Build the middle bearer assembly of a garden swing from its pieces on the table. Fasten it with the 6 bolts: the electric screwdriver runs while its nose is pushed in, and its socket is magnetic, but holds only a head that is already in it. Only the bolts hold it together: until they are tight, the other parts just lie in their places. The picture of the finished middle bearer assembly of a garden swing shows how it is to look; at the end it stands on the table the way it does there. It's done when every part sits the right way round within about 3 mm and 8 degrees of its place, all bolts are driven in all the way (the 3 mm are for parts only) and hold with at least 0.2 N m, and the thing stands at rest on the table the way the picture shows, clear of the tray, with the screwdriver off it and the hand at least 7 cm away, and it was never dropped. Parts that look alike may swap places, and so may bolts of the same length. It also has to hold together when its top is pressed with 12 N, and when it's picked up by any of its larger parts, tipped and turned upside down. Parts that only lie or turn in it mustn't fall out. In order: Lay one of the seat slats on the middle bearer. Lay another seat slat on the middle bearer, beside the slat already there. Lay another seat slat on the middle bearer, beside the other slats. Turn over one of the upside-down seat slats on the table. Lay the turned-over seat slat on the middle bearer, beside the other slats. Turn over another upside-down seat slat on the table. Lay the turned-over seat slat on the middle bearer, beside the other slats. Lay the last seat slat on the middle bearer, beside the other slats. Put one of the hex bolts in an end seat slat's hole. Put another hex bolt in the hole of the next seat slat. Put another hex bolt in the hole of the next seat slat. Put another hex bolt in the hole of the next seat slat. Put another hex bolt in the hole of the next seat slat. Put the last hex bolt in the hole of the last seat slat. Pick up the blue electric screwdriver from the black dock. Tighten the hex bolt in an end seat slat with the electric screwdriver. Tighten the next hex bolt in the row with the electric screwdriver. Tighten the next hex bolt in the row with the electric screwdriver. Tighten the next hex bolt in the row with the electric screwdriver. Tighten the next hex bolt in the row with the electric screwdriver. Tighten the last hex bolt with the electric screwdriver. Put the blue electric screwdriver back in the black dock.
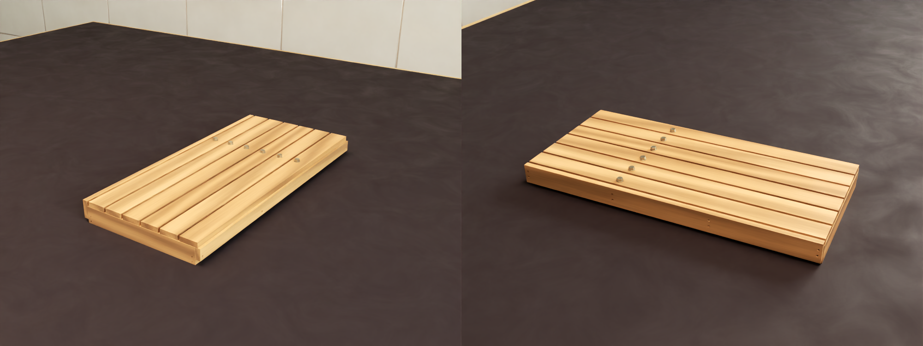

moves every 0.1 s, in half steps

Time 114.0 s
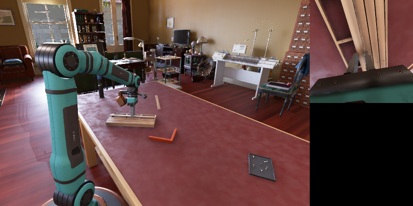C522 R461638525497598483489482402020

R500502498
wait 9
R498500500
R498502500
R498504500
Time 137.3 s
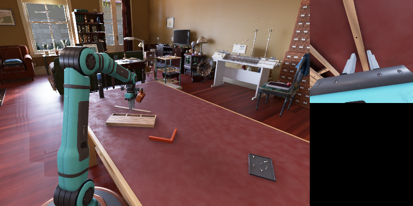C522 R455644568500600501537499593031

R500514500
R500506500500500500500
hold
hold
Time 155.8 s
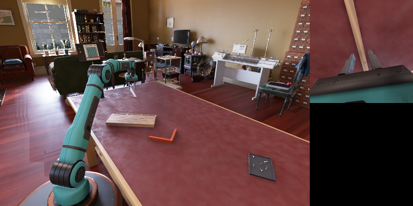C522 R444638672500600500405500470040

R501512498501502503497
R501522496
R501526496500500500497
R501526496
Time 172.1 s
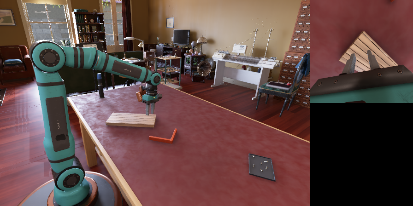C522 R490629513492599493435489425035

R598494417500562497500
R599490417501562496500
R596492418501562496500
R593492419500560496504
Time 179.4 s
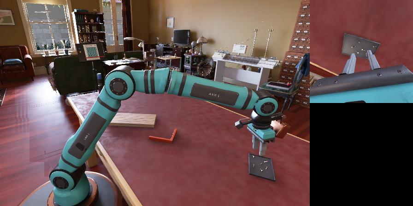C522 R611626413519598504485499599035

R519516493513442453497
R515514495514448460500
R512510496513458467497
R510506498514466473500
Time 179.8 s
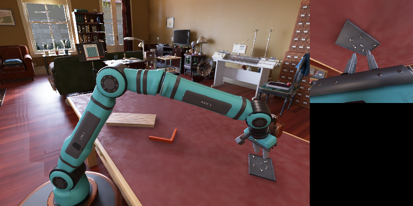C522 R615629413538590520455500589029

R507506499514468476497
R505506498515468478500
R504506500516468479497
R506506499515470481500
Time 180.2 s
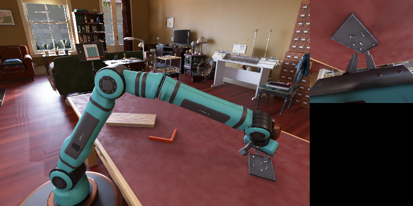C522 R616631413544584533441500580023

R504506498518468481497
R504510501522462480500
R504514498527456476497
R504520499527458479500
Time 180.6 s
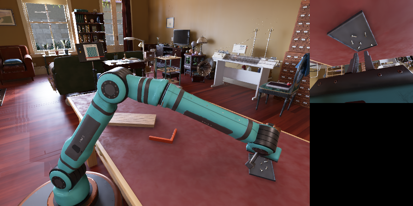C522 R617633413544572554423500564017

R504524499523466484500
R501522502516476491500
R499520503510486493500
R498514501
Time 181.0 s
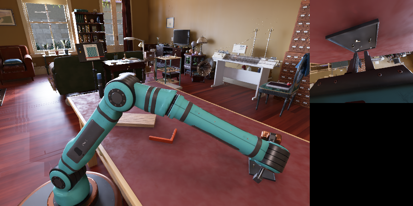C522 R618637413539562568413500550017

R497510499502498499503
hold
R497500499501500502497
R497498499
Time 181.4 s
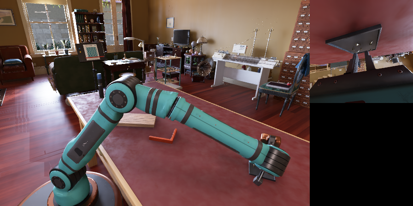C522 R618639413539561569413500549019

R497498499500500500497
hold
R497496499
hold
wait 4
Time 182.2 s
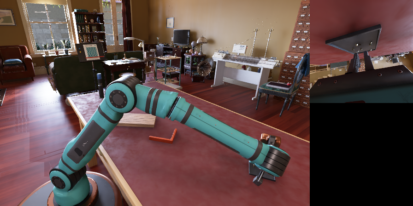C522 R618639413539562569413500549016

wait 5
R498498501500502500500
R499502503500504500496
R500508509500508500500
R503512512500510500500
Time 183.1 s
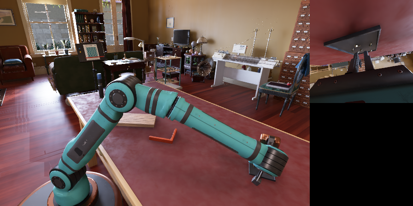C522 R618640414541562567414500552016

R503512512499510498506
R503512508499508498500
R500510504
R499506503
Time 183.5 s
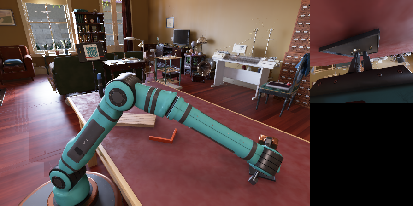C522 R619643415544562565417500555012

hold
R498500501
R500500500500500500496
hold
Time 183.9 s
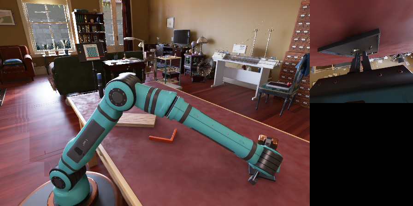C522 R619643416544562565417500556007

R498500501500500500497
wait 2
R497496499
R497490499
R494478502
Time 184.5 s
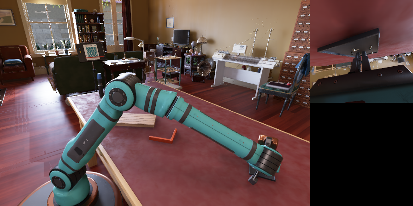C522 R619643416544562565417500556006

R491466504
R491466504
R492472503
hold
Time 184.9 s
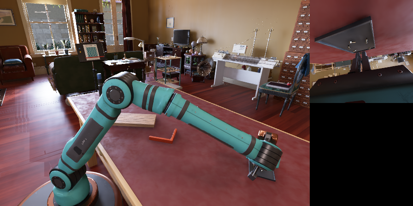C522 R618638416544562565417500556006

R496490501
hold
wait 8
R496494501
R491492504
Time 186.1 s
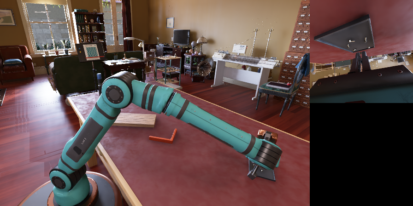C522 R617637417544562565417500556006

R480490509497500502500
R463488517493500504500
R442488529488500508500
R420490542485500510500
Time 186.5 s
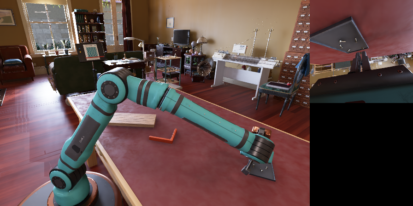C522 R611636420542566563417500556006

R402490551482502512500
R394492557480502513500
R389492561478500515500
R388494560477500516500
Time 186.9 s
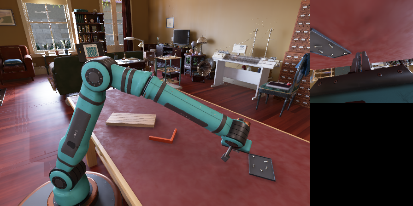C522 R595635429538574555417500556006

R386494561477500516500
R382494558477500516500
R383494559477500516500
R387494561478500518500
